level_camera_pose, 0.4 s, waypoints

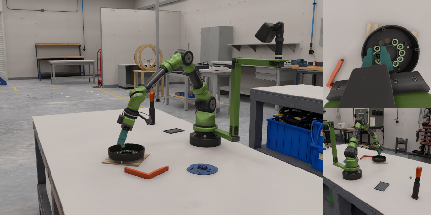R -183 418 1500, -35 94 0, -8 -3 100, 19. Camera 513, 0 17 98, 100 0 0
R454605625465594500492497600019

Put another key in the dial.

R448611629463593501500499600010
